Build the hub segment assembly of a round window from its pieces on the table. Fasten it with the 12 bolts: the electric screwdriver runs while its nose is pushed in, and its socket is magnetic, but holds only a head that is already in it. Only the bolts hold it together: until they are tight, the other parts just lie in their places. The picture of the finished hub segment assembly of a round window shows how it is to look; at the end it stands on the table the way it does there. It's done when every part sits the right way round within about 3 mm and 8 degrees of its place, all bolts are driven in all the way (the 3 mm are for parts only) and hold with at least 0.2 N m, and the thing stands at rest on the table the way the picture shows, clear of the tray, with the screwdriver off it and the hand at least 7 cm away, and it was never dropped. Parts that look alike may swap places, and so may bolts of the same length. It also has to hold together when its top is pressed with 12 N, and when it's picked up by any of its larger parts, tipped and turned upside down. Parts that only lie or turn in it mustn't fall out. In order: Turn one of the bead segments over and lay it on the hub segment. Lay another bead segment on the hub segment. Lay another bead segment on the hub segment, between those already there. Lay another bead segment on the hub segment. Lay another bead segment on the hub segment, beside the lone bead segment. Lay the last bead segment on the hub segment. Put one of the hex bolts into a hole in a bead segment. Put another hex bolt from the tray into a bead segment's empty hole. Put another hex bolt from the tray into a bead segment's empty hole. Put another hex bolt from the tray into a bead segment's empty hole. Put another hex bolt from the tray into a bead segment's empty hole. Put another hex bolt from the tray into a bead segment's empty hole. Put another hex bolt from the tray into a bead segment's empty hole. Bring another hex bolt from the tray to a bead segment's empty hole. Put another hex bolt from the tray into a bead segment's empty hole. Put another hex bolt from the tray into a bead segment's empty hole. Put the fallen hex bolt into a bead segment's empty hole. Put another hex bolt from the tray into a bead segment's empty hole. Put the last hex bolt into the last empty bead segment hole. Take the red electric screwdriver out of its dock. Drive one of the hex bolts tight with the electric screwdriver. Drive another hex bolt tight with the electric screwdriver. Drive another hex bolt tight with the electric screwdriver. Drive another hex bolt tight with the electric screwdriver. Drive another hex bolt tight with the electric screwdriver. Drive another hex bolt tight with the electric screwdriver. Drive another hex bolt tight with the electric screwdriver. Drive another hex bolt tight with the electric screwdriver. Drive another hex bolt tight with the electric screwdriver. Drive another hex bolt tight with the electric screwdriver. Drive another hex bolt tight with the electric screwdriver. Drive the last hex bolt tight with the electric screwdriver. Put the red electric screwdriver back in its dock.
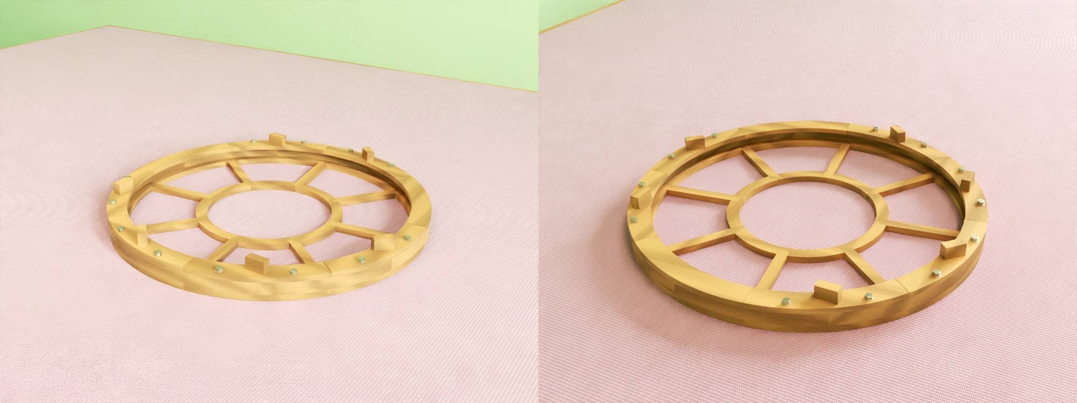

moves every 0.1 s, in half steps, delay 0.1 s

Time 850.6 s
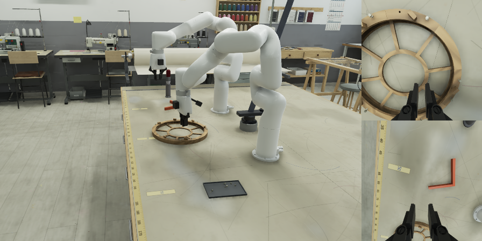C521 R464608726500600500589500545024e568522732 L506643611508600504544500410012e578526562

L481496413511490475500
L485498405513488476500
L489502402513486476500
L492500408513488478500
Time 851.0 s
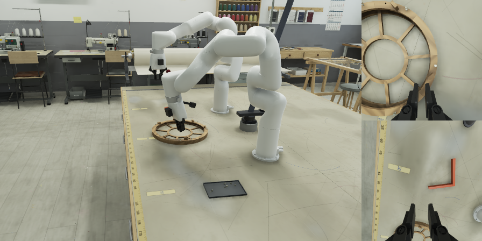C521 R464608726500600500589500545024e568522732 L502642592524596514551500414012e574527554

L496498409513488478500
L502498409513486480500
L506496410513486480500
L511496407515484480500
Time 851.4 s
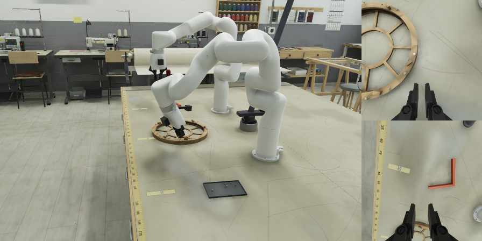C521 R464608726500600500589500545024e568522732 L502642573536590526559500419012e571531545

L515496403515484480500
L521498406517484480500
L526500411517484482500
L528502413517482482500
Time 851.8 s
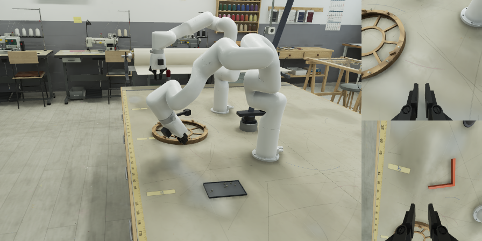C521 R464608726500600500589500545024e568522732 L505641552544580541568500427012e569535535

L529502419516482484500
L537502418514482486500
L544502415516480486500
L547502418516480488500
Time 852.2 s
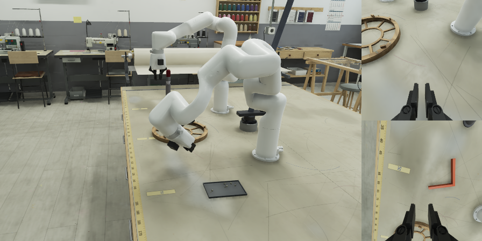C521 R464608726500600500589500545024e568522732 L513641534545570556578500437012e570539526

L553506420516480488500
L554506429513480490500
L559508433511480491500
L564508432507478495500
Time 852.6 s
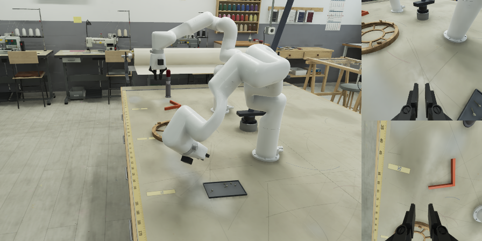C521 R464608726500600500589500545024e568522732 L524642518541559569586500450012e573543517

L567510434504476499500
L573514437502476500500
L575516439500476500500
L571516451500476500500
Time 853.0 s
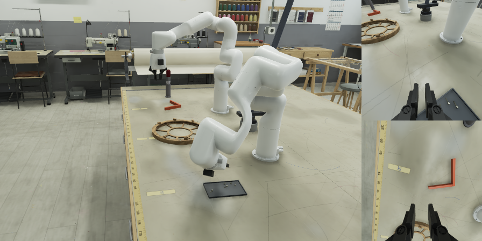C521 R464608726500600500589500545024e568522732 L539645504528557577594500465012e581544513

L570520457500474500500
L559522468500478500500
L545524478498482500500
L528520488
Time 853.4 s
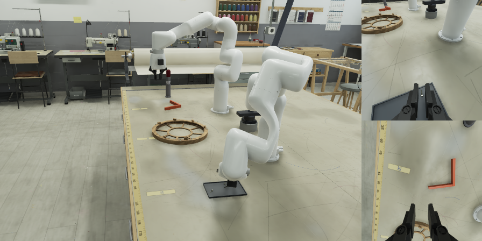C521 R464608726500600500589500545024e568522732 L552649495515557581598500482012e588543510

L517518492
L504510497500500500500
L502506498
hold
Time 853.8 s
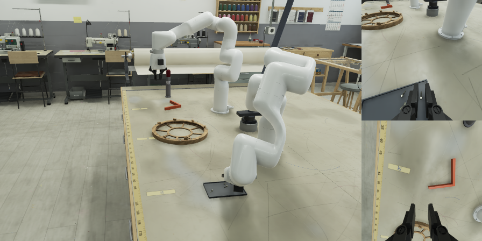C521 R464608726500600500589500545024e568522732 L556652494512557581599500485012e590544509

hold
hold
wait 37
L500502500
L500506500
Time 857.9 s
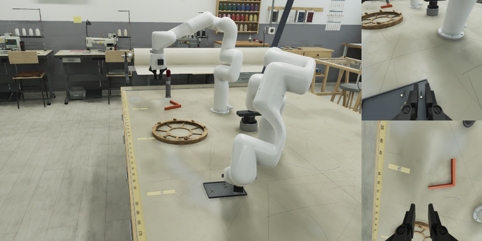C521 R464608726500600500589500545024e568522732 L556652494513557581599500485012e590544509

L500508502
L498510502
L498510500
L500512500
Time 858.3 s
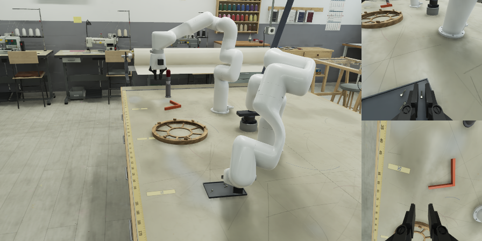C521 R464608726500600500589500545024e568522732 L555654494513557581599500485012e590545508

L500508498
L500508500
L500506500
L500506502
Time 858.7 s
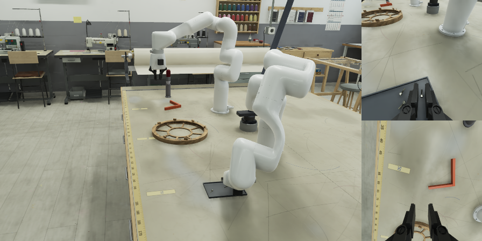C521 R464608726500600500589500545024e568522732 L555656494513557581599500485012e589546507

L500504502
hold
L500502500
L500504500
L500500500
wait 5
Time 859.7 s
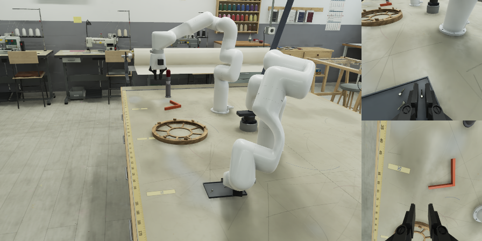C521 R464608726500600500589500545024e568522732 L555657494513557581599500485012e589546507

hold
hold
L500502500500500500488
hold
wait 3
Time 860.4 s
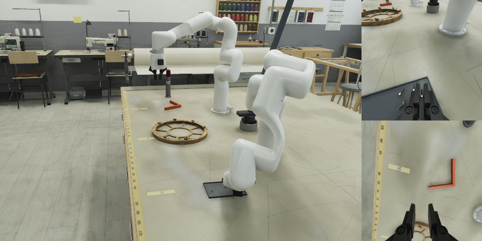C521 R464608726500600500589500545024e568522732 L555657494513557581599500485006e589546507

hold
hold
L500502500
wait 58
L500498502
L498490502
L489480507498502500500
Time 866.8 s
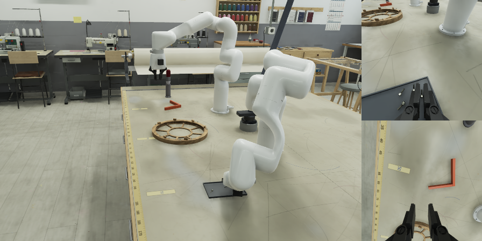C521 R464608726500600500589500545024e568522732 L555656494513557581599500485006e589546507

L478472513496508501500
L462470527490518503500
L451472536483528504500
L440474540481534506500
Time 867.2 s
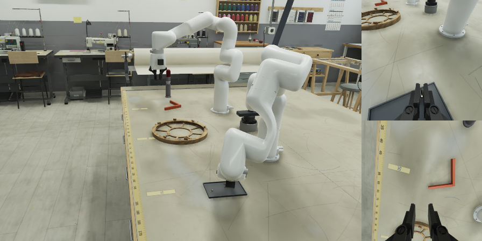C521 R464608726500600500589500545024e568522732 L549651498519562576597500476006e588542511

L440480544481534506500
L439484548481534508500
L434484556481534509500
L436486554481532509500
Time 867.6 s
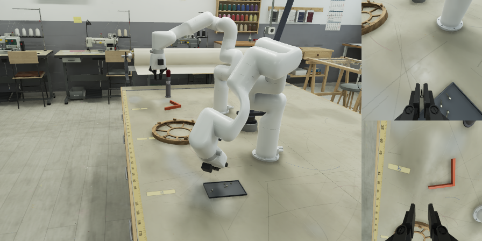C521 R464608726500600500589500545024e568522732 L536647509533573560588500452006e583536521

L436486556482534512500
L437488564484534514500
L438492568484534514500
L440494571484532514500
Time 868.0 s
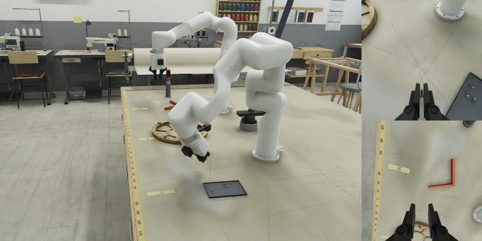C521 R464608726500600500589500545024e568522732 L523644521539582541574500432006e579532530

L442492573486532514500
L442490569488530517500
L446494569490530515500
L443494577490532517500
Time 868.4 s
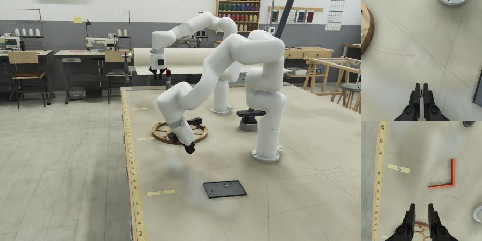C521 R464608726500600500589500545024e568522732 L511643536537590524556499417006e577530538

L449498578490530517500
L453500578492530517500
L455500581494530517500
L457500583494530517500
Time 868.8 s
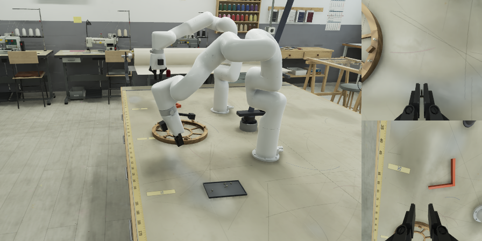C521 R464608726500600500589500545024e568522732 L500642553530595510535499406006e574530543

L456500585496530518500
L461500583496528518500
L462500584497528520500
L466500588497530520500
